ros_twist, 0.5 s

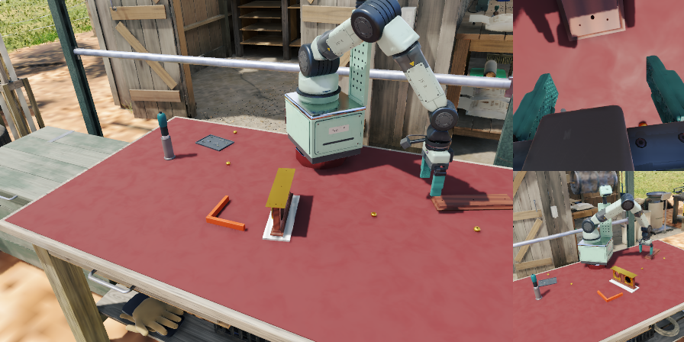R -169 418 80, 0 0 -100, 36 93 0, 94. Camera 602 1270 760, -22 -84 -50, -95 29 -7

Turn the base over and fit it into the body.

twist: {linear: {x: -0.042, y: 0.020, z: -0.106}, angular: {x: 0.01, y: -0.01, z: 0.01}}
gripper: {position: 0.083}
